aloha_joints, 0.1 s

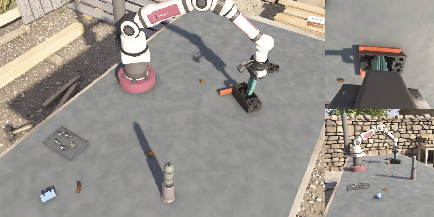R joints 24 57 70 -17 63 -49, 463 -210 44, 0 0 -100, 13 -99 0, 0. Camera -66 -1007 880, 13 67 -73, 98 -18 0
[0.427, 0.988, 1.221, -0.293, 1.103, -0.858, 0.00]

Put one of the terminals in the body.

[0.427, 0.988, 1.221, -0.293, 1.103, -0.858, 0.18]
